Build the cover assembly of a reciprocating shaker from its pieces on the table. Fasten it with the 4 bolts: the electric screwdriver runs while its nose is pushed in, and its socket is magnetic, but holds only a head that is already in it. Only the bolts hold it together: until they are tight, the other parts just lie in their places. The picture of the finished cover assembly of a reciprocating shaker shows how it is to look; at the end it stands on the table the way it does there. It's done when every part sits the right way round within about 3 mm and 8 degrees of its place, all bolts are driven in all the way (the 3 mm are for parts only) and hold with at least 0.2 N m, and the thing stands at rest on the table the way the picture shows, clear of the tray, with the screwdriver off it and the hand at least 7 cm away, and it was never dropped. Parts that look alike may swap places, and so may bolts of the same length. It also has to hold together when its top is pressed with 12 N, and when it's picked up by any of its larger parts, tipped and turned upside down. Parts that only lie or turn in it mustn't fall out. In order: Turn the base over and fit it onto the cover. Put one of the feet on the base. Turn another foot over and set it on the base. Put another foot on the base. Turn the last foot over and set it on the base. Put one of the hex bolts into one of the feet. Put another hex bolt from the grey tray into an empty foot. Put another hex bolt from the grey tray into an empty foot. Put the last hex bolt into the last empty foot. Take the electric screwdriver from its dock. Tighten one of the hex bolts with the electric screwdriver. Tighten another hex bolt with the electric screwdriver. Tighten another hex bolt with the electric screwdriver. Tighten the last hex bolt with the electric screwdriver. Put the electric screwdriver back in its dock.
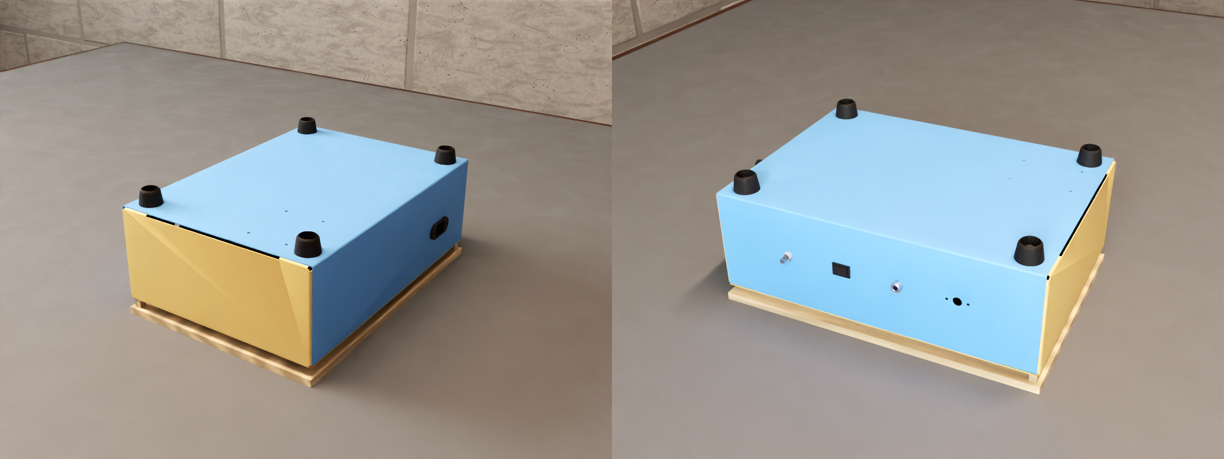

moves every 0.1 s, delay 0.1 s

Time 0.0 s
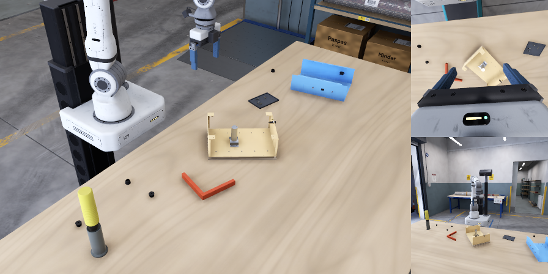C537 R499666581500600500562500579110e409589598

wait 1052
R502499502500500500460
R506498506499500499460
R513497513498499497460
R520498520497498496460
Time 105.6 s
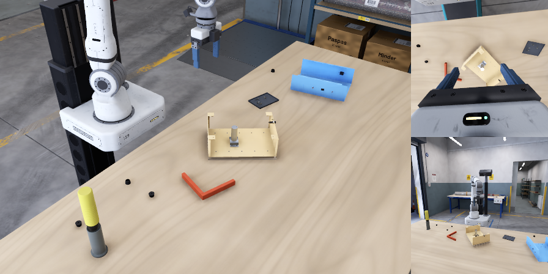C537 R500665582500600499562501578098e410589598

R526502527496498494460
R531508534496498493460
R534511539496498493460
R537513539496497493460
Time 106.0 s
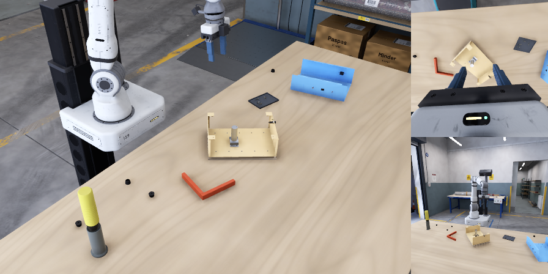C537 R512667595509599493560500580057e414589598

R538516539496497492500
R536518539496498491500
R536520539496498492500
R537521538496497492500
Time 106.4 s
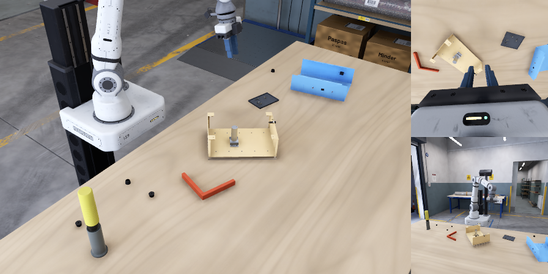C537 R527673611520597487557499582022e425591601

R538522537496497492500
R537522537496498492500
R537522536495498492500
R538523534495498492500
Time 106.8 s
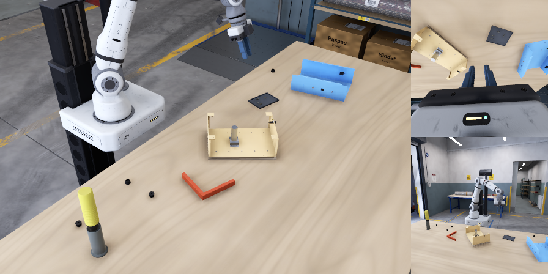C537 R542682626530594482554499584022e439595608

R537524533496497491500
R537524533496497491500
R536523534496497492500
R536522536495497492500
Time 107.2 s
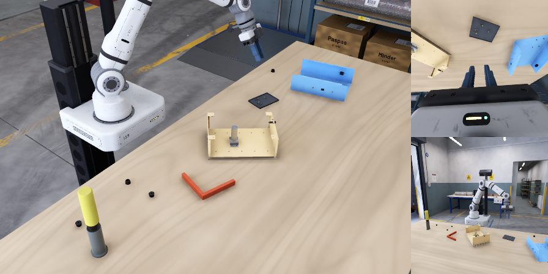C537 R557692640541588477551499586022e453602618

R536523536495498492500
R536525535495498492500
R537527534496497492500
R538529533496497492500
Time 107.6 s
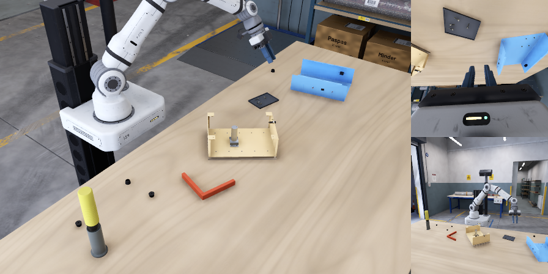C537 R572702654551582473548500588022e465614629

R538530530496497492500
R538531524495498492500
R534529516496498493500
R528526510497498494500
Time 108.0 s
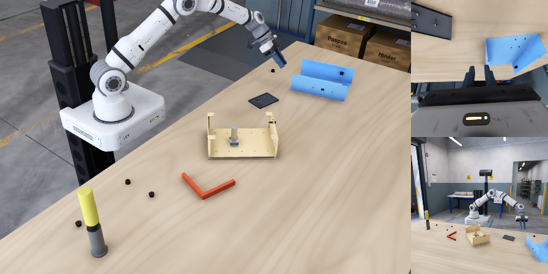C537 R587714666560574470545500589022e477631639

R520519504
R513512500
R507505498500500499500
R503502499
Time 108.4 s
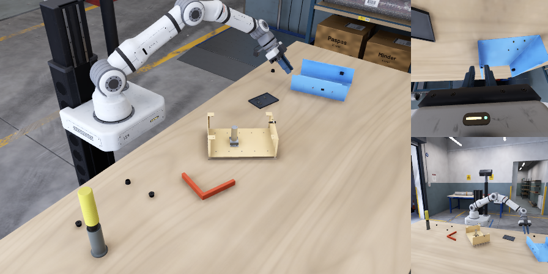C537 R594721668563571469544500590022e483642643

hold
R500500500
hold
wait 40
R502502499
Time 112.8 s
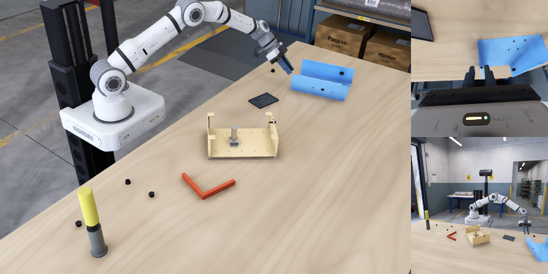C537 R595721668563571469544500590022e484642643

R504506498
R509512495
R514517493
R519521492
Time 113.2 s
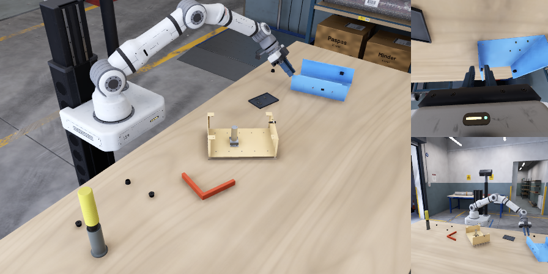C537 R597724667563571469544500590022e485645643

R521522491500499499500
R519519491
R515515492
R510510495
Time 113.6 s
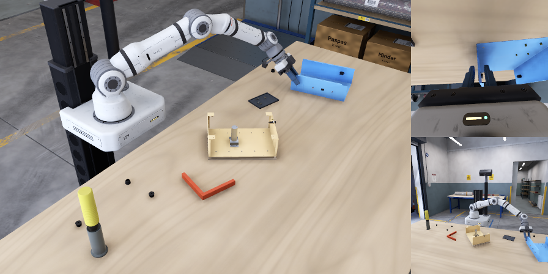C537 R605733663564571470543500590022e490655642

R506506497
R502503499
hold
hold
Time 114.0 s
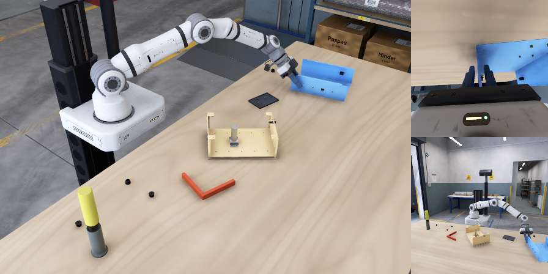C537 R607735662564571470543500590022e492659641

R500499500500500500478
hold
hold
hold
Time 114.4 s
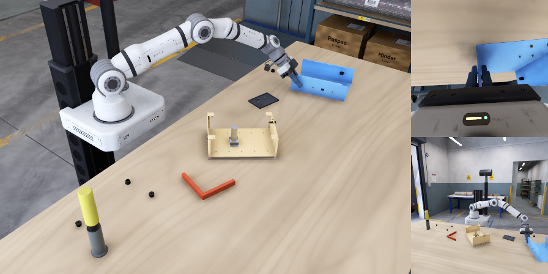C537 R607735662564571470543500590006e492659641

hold
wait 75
R500498501500500500500
R500494500
R500487501501501501500
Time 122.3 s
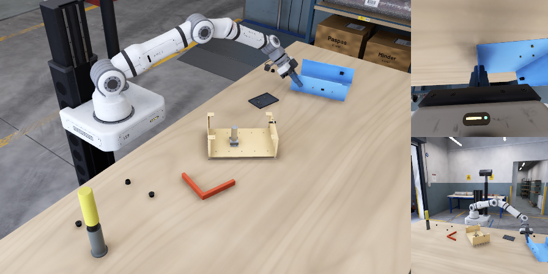C537 R607735662564571469544500590001e492659641

R498478501504502501500
R497471504507504501500
R497470507510507502500
R497472509512508504500
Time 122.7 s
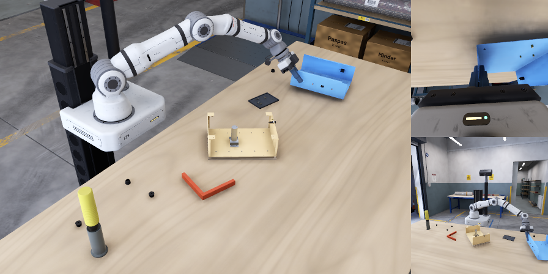C537 R607730662561573470546499589001e492656640

R496473508514509505500
R493471507515510505500
R491471508515510504500
R491472508514510504500
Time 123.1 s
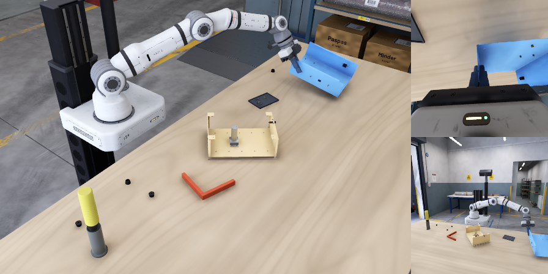C537 R604720665550583476557489582001e492655639

R490471508514510505500
R490472508515510505500
R489471509515510505500
R489471508515510505500
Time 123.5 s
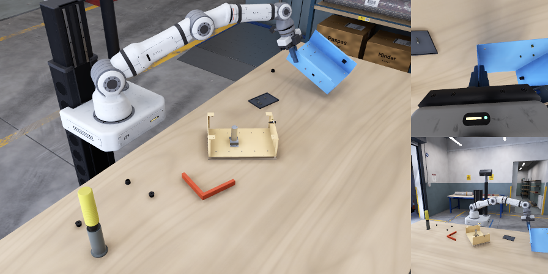C537 R600709669538592488569481570001e492653637

R489473507514510504500
R489474506514510504500
R487471506514510505500
R487472507514509505500
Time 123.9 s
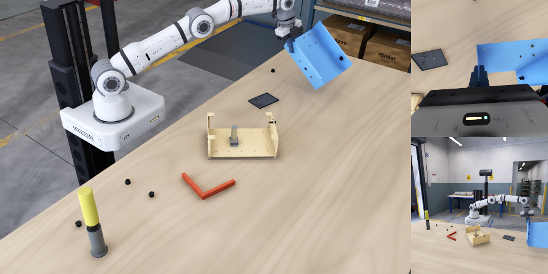C537 R593697672527596504582475552001e492650634

R486474506514510505500
R484477505514510505500
R483479504514510505500
R483481504515510505500
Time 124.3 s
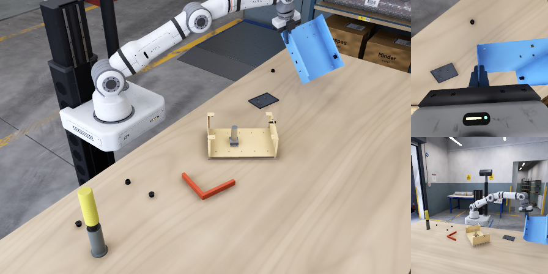C537 R587688674518596520590476535001e490642630

R483483504515510505500
R483486503514510505500
R483489502513510506500
R484494501514510506500
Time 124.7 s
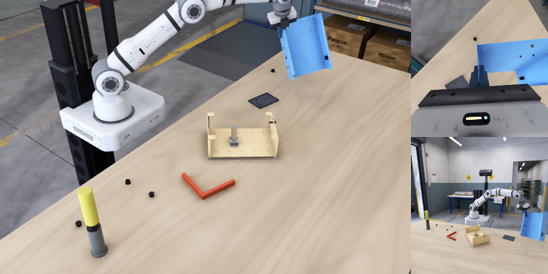C537 R580682676512592538597480517001e484631624

R487499500514510505500
R490503500514510505500
R494507499514510506500
R498511498513509506500
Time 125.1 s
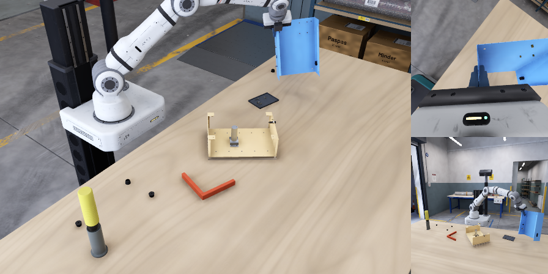C537 R574681677510583554599489500001e479623619

R500512498511508505500
R501513499508507503500
R501514499506505501500
R500513499504503500500
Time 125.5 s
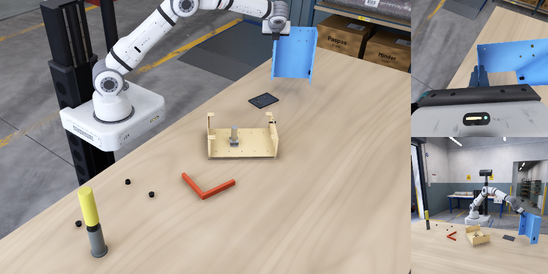C537 R574687676509574566599499487001e480623616

R499511499
R499508499
R499506500
R500503500500500498500
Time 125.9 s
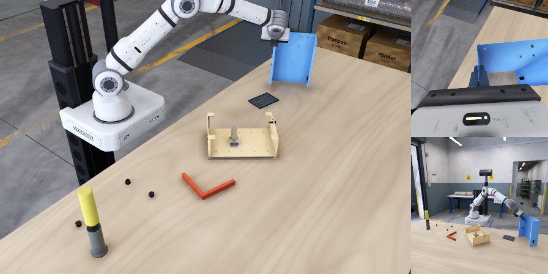C537 R574692676510572569599501484001e480623616

hold
hold
hold
R500497500500500498500
hold
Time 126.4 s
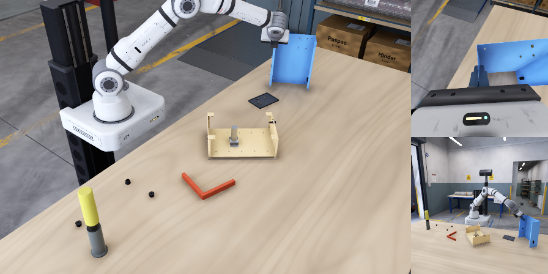C537 R574694676510572569599501484001e481624616

hold
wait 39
R500499500
R499500499
R499500499501500498500
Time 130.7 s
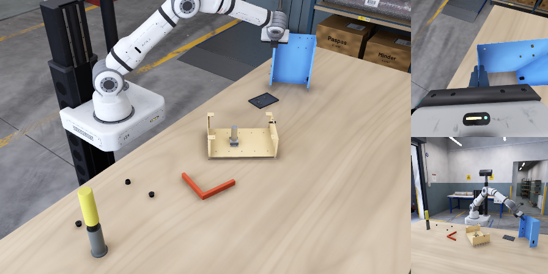C537 R574694676511572568599500484001e480623616

R500500499
R500500499
R500501499
hold
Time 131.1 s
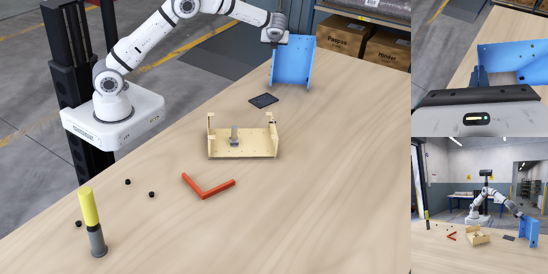C537 R573695676511572569599500484001e481623616

R500500499500500500521
hold
R500500500
hold
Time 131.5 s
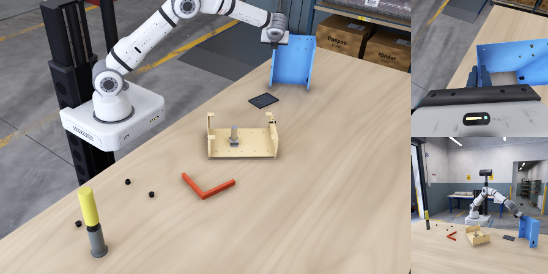C537 R573695676511572569599500484013e481624615

hold
hold
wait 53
R500499500
R500496499
